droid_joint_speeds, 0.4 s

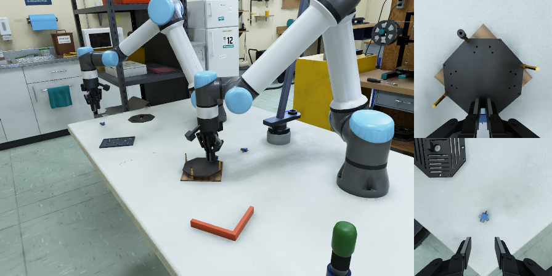R joints -46 23 99 122 90 -2, 569 -764 866, 0 -1 -100, 70 71 -1, 40. L joints 36 15 119 134 89 42, 372 22 817, -2 0 -100, 10 -100 0, 10. Camera 917 860 1295, -50 -78 -38, -83 55 -5

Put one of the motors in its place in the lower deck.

[0.00, 0.00, 0.00, 0.00, 0.00, 0.00, 0.52, -0.01, 0.03, 0.00, 0.01, -0.01, -0.01, 1.00]
